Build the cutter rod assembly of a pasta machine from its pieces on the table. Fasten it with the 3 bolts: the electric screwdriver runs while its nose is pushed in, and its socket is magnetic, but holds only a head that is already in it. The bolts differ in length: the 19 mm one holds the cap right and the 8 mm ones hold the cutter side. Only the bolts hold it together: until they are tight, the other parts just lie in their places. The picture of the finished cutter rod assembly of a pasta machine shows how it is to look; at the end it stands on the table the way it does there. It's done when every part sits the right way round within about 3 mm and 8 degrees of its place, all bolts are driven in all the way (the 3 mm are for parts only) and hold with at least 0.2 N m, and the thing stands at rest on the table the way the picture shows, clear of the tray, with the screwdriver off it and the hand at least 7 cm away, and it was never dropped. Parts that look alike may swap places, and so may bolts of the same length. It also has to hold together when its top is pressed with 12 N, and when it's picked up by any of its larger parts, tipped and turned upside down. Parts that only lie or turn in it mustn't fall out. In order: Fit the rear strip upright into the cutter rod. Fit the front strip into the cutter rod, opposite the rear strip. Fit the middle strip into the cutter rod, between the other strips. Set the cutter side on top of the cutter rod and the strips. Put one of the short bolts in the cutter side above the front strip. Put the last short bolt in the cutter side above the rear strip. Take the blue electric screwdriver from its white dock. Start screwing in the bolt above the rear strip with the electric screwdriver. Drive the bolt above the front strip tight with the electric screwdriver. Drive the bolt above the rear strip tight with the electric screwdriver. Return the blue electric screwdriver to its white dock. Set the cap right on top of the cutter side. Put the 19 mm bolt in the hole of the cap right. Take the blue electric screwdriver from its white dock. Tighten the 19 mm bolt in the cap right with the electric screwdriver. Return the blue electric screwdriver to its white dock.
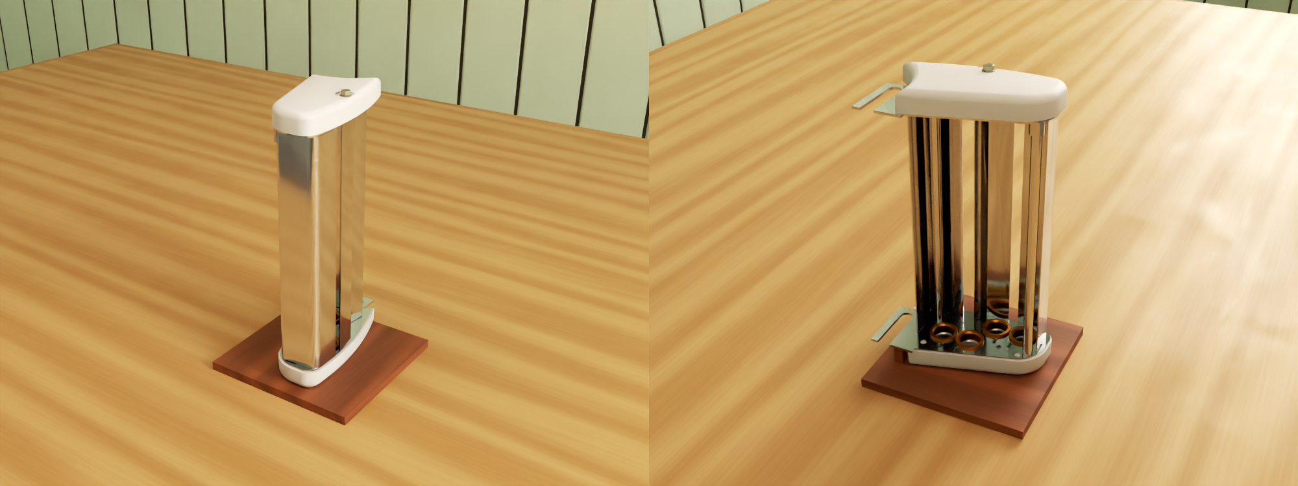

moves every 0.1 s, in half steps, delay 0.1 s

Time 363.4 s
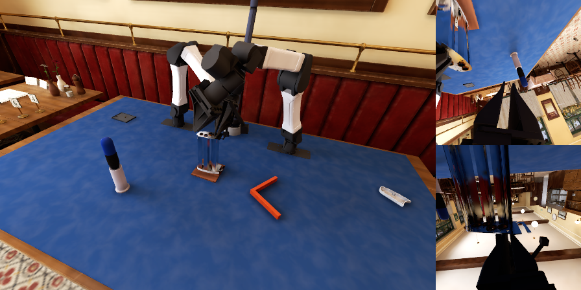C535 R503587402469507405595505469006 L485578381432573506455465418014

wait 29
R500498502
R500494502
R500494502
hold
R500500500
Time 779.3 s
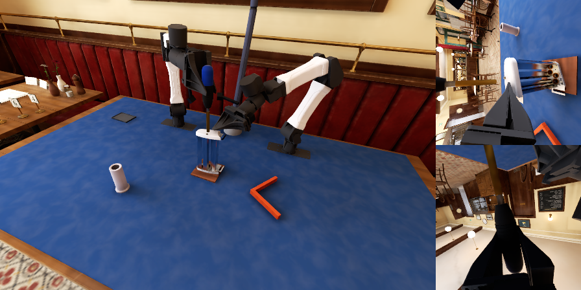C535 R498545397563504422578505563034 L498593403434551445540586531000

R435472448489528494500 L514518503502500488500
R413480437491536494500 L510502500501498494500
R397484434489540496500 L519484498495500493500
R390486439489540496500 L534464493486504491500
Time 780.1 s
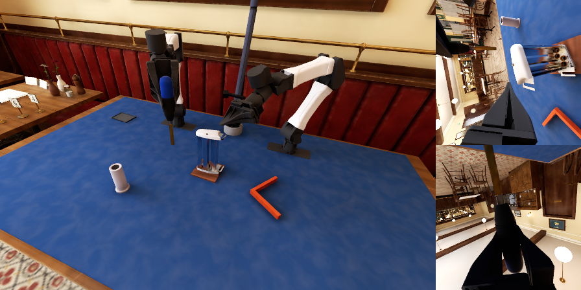C535 R464551379524507403597502524034 L507584398437550441556582510022

R378490467488540498500 L552528458468538436500
R377492473486540497500 L549536459474540436500
R377496481486540497500 L561538460481542433500
R378500487486538499500 L579538461489542432500
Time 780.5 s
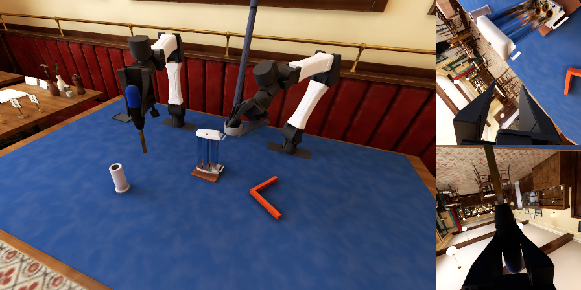C535 R441556374499508400600501499034 L517589390446562443583552478050

R385508495486536499500 L601532468499542434500
R396512499486532499500 L615524477509540437500
R422512500487524501500 L620514490516536444500
R451506500485516501500 L618508500520534451500
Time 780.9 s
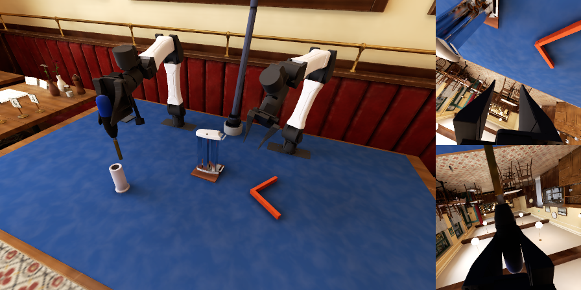C535 R421564375478510403597500478034 L535594383463581454588515456050

R476492497485508503500 L597502506522528464500
L568498508517520477500
L538496506511510488500
hold
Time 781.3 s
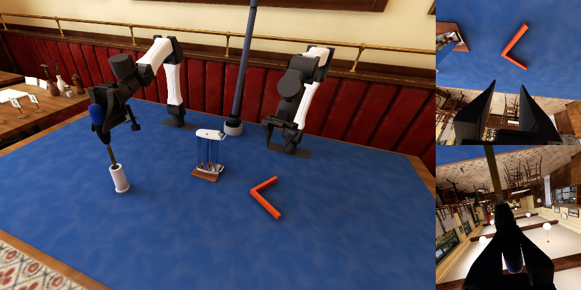C535 R417569375473510404596500473034 L552595384476592469582502443050

hold
L500500502502502500500
hold
hold
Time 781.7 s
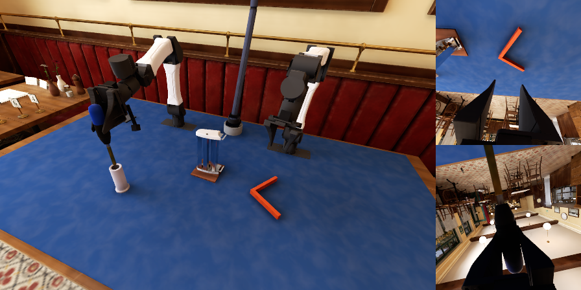C535 R417569375473510404596500473034 L553594384477593470582502443050

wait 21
R497470493
R500490492
R500512490
R500530490485500505500
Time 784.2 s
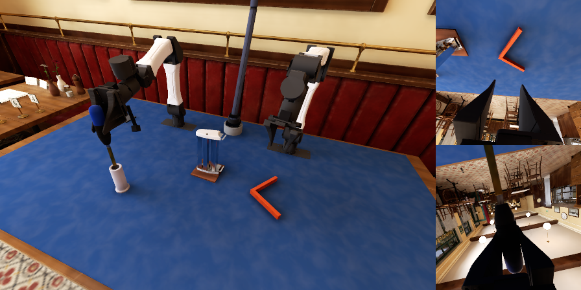C535 R417571375473510404596500473034 L553594384477593470582502443050

R500536490
R500538492
R497536493
R497528493
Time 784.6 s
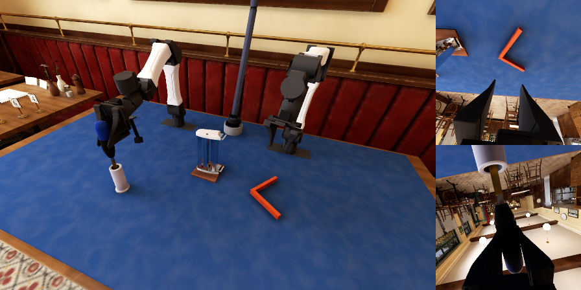C535 R418585375473509404596500473034 L553594384477593470582502443050

R497514493
R495492493
hold
hold
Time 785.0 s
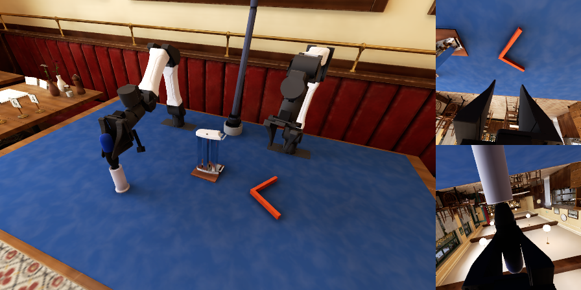C535 R418593375473509404596500473034 L553594384477593470582502443050

hold
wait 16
R497470493485502503500
R497474493
R495478493
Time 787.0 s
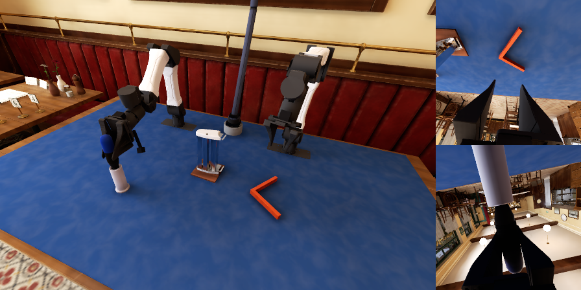C535 R418594375473509404596500473034 L553594384477593470582502443050

R496480491
hold
hold
hold
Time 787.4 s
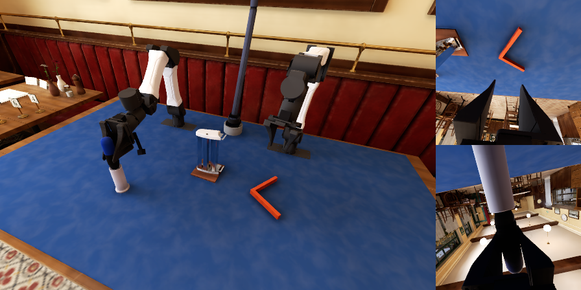C535 R417595375473509404596500473034 L553594384477593470582502443050

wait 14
R497470493485500501524
R497484495492500500500
R500506498500500500500
R500514500504500499500
R500510502
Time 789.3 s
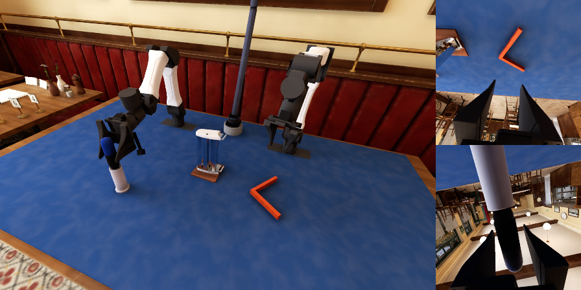C535 R417595375473508404596500473058 L553594384477593470582502443050

hold
hold
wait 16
R499502504
R503498515
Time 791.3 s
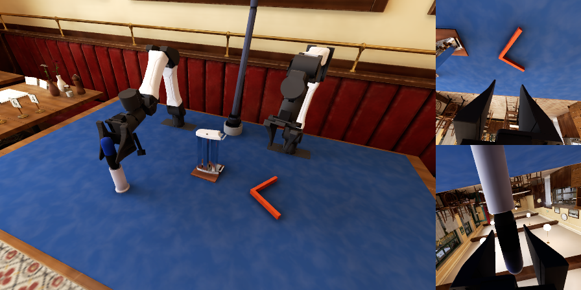C535 R417596375473509404596500472058 L553594384477593470582502443050

R507494526
R510492533
R511494535
R510494539
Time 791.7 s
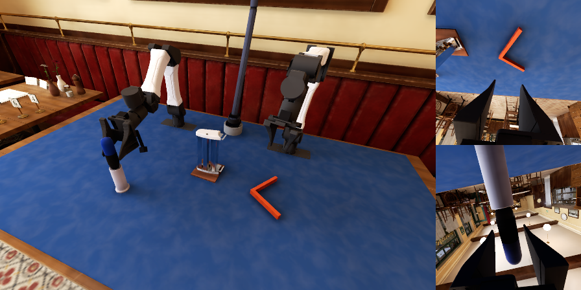C535 R419594380473509404596500473058 L553594384477593470582502443050

R511494545
R515488556
R517486565502500498517
R516486562
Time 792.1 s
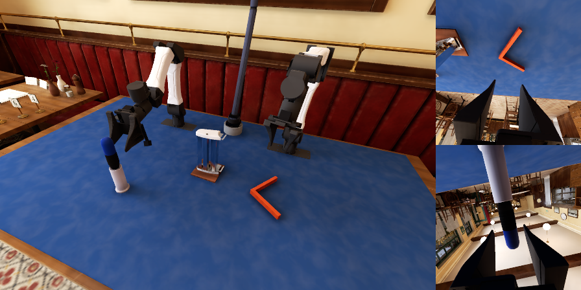C535 R421591390473509404596500473069 L553594384477593470582502443050

R512492549
R508496530
hold
hold
